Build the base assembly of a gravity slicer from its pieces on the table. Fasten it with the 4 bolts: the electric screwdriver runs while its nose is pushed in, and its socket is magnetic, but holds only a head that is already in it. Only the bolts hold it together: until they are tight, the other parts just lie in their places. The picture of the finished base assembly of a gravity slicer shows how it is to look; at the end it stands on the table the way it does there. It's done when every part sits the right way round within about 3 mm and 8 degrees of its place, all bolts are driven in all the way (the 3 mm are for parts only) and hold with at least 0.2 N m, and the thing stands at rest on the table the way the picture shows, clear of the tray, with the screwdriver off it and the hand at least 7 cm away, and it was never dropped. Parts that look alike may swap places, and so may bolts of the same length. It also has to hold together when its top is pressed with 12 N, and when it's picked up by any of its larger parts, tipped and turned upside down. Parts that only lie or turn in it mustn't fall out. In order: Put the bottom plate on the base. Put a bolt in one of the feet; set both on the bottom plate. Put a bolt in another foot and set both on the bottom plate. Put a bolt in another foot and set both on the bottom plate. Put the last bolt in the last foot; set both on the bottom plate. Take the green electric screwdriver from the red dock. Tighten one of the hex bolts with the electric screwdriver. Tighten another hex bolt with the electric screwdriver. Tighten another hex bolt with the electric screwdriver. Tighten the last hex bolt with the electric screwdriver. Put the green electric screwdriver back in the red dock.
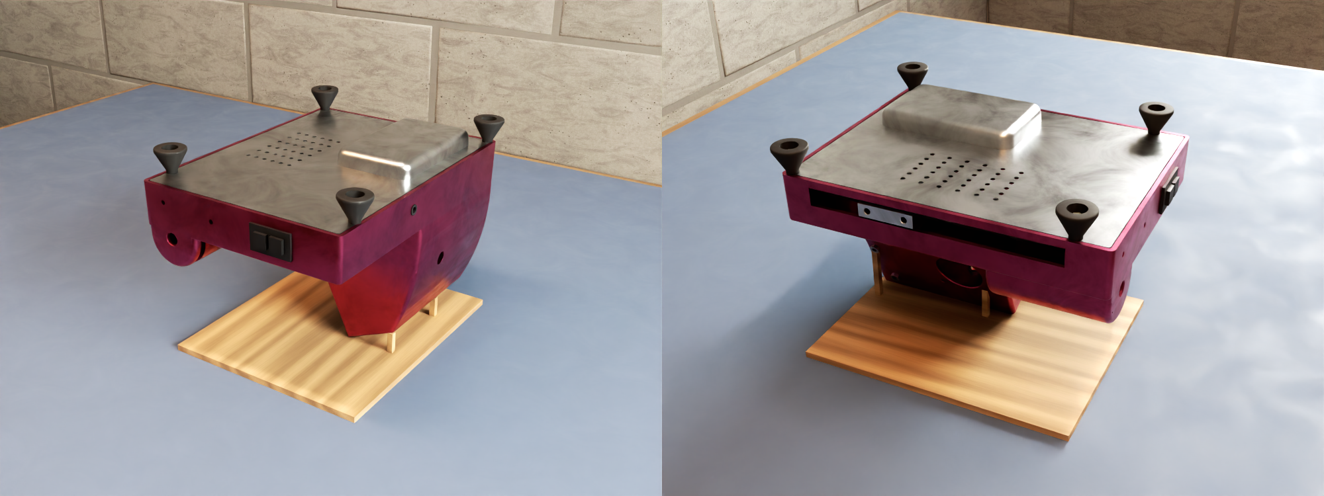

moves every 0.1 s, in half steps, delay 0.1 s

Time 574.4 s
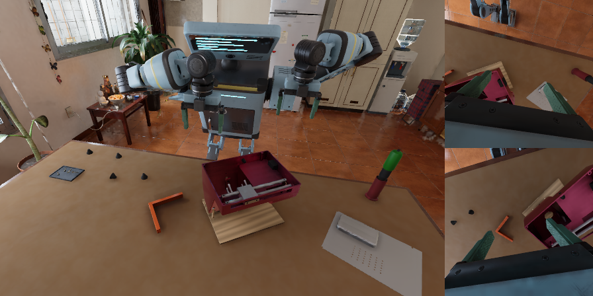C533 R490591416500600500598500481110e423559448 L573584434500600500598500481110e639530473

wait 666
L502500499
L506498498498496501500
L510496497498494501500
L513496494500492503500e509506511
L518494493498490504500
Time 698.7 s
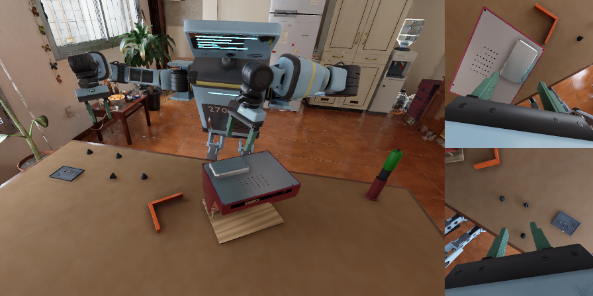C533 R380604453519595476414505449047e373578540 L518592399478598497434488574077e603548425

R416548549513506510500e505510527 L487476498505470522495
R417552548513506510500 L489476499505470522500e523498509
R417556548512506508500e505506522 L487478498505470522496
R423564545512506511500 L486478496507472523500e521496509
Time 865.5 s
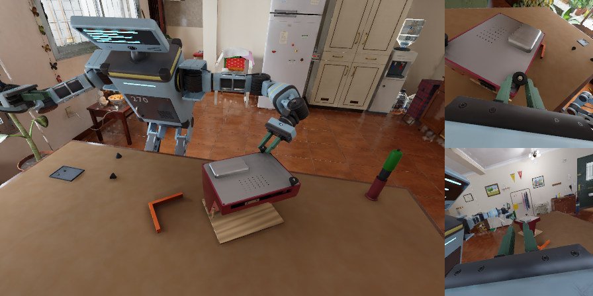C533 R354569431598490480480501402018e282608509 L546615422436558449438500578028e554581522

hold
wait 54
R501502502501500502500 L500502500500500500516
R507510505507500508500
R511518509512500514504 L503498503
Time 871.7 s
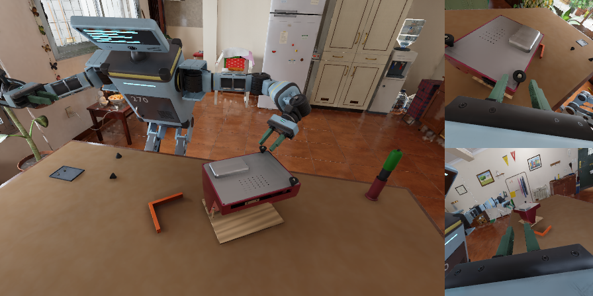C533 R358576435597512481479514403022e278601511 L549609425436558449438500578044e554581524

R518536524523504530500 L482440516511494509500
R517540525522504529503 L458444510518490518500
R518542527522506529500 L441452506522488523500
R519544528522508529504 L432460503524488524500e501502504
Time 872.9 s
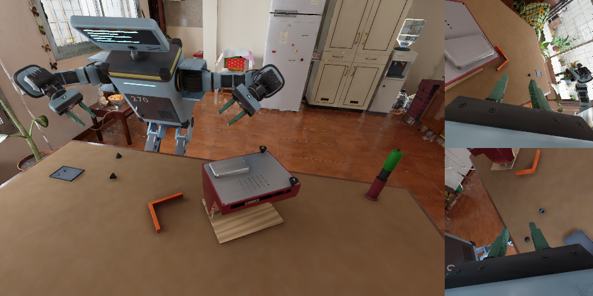C533 R371607454565575486444534424043e277584509 L501585428423550460436438545044e554578524

R519558534518514530500 L399480500524492519500
R517562532516514531500 L398484498524492519504
R518562530515516529500 L397482497523492517500
R516560528514516528505 L397480497524492516500
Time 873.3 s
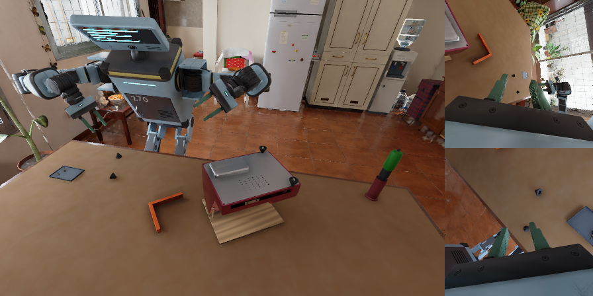C533 R375620461545589491429529435043e282582502 L479580428419547464443424529048e553578516

R514558528513516531500e537488457 L400478497524492516500
R509558526512516532500 L398478498524492516500
R508556522510518531497 L399480500526492518500
R507556520510518531500 L397484499526492518500
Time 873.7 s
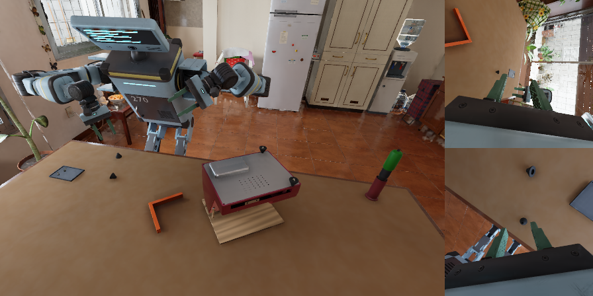C533 R378633467524597495417517447045e291581493 L457576428416544468451414511048e549579501

R506556519509518532500 L395486495524492516503
R506558519506516529500 L394488494527494516500
R505558515505512522500e543512471 L395490495530494516497e455496420
R503554510503508513500 L397490497530492516500
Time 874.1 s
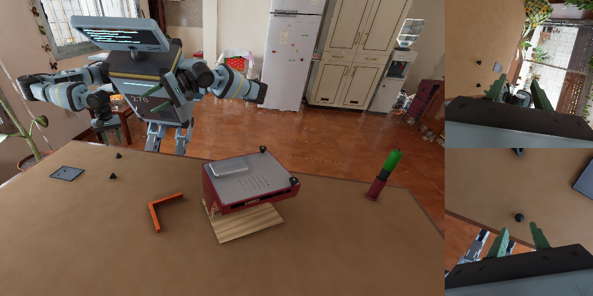C533 R379646470503600499409502458045e302583485 L434573428413540472461408490046e541580484

R502540506501504507500 L397490497530492516500
R501524502 L398494498533494517500
R500510500500500500500 L406498499533494517500
R500504500 L415498499533494517500
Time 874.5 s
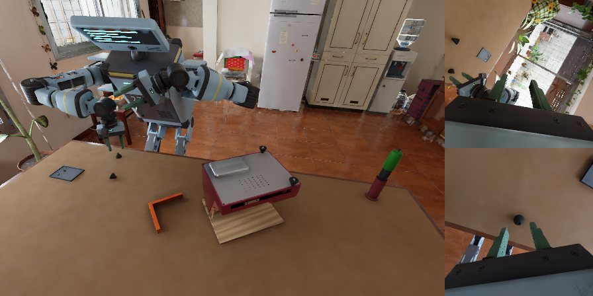C533 R379652471500600500408500460045e304586483 L412572427410536477473410466046e529579469

L422498501534494515500e451490455
Re500498500 L429500500533494514500
L439502500533494514500e457496468
L449500499529496512500
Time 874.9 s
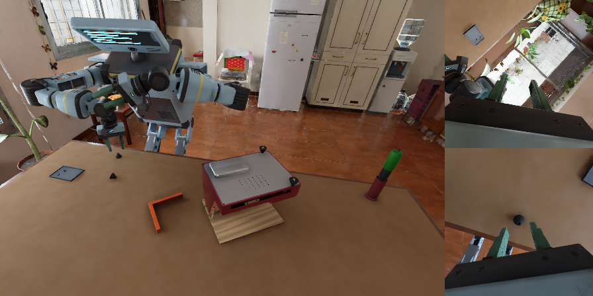C533 R379651471500600500408500460045e304585483 L397571428407531482484419444046e518577461

L465512499519498507500
L479508500
L490506501
hold
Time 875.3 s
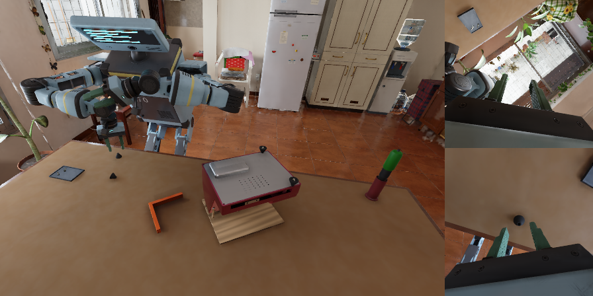C533 R379652471500600500408500460045e304585483 L391573428406530483487423437046e514578458

hold
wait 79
R500508500500500500503
R498522501
R498536501500500500492
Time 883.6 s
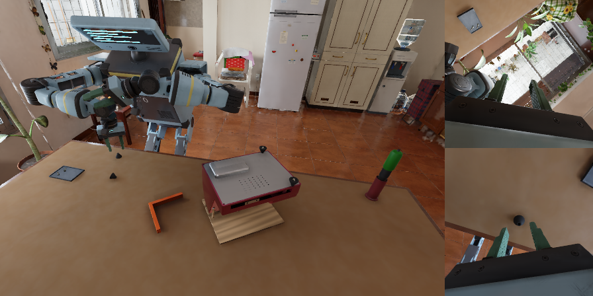C533 R379653471500600500408500460049e304587483 L391573428406530483487423437046e514578458

R500542497
R500540497
R500530500
R500516500
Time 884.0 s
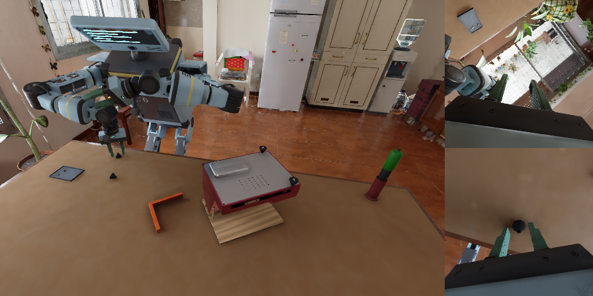C533 R379661471500600500408500460040e304592483 L391573428406530483487423437046e514578458

R500506500
hold
R500500500500500500460
hold
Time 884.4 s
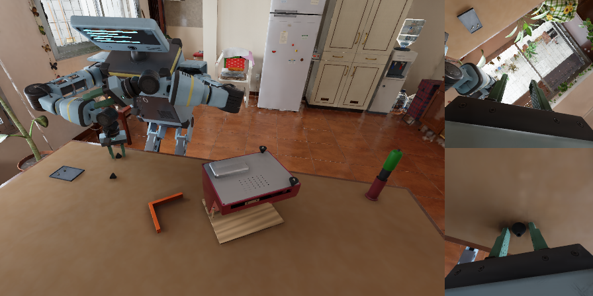C533 R379663471500600500408500460039e305592483 L391573428406530483487423437046e514578458

hold
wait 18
R500498500
R500484500
R500462497
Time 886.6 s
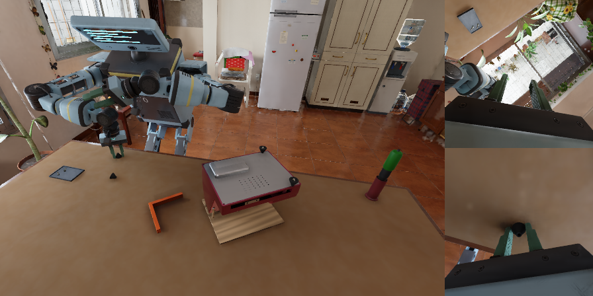C533 R379662471500600500408500460028e304591483 L391573428406530483487423437046e514578458

R498436494497500497500
R495416491495500491500e475450511
R495404488491502484500
R494400487487502479500
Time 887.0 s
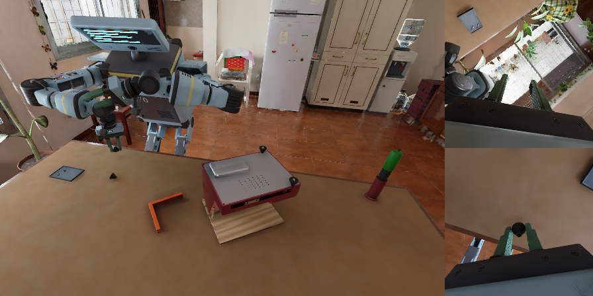C533 R378647469504600497408503460028e299582486 L391574428406530483487423437046e514578458

R491398481485502476500
R490402477483502475500
R491404471482502473500e454470545
R491406468484500472500
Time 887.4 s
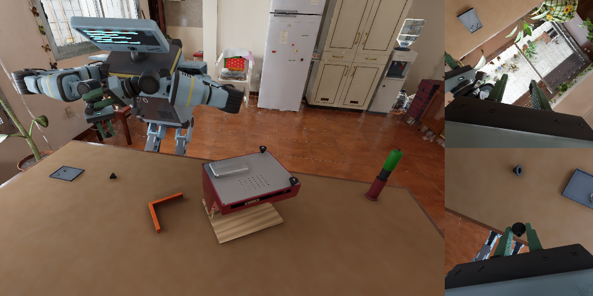C533 R377626465522596485409514461028e289575495 L391573428406530483487423437046e514578458

R490406464484502472500
R490410461482502470500
R489408457481502469500
R489412454481502469500
